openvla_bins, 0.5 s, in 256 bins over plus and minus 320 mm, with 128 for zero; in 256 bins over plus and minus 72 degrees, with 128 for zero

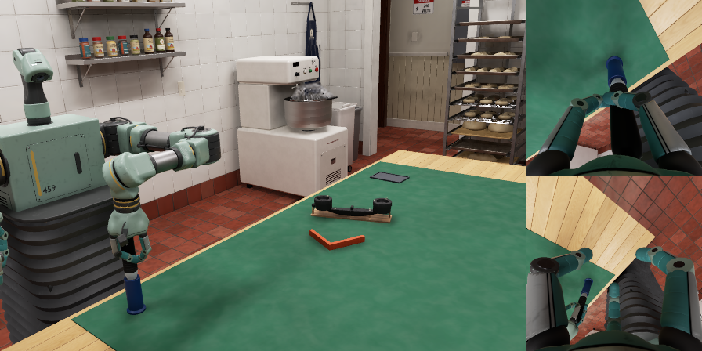R -512 179 858, 4 95 30, -81 -14 57, 70, tips 0 -43 145, 37 21 145, -37 21 146. L -320 213 1139, -3 92 38, -80 21 -57, 32, tips 0 -10 136, -9 -18 141, -41 3 143. Base. Camera 671, -5 -95 -30

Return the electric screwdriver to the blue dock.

128 128 128 128 128 128 126 128 128 128 128 128 128 128 128 128 128 128 128 128 128 128 30 128 128 128 128 128 128 128 128 128 128 128 128
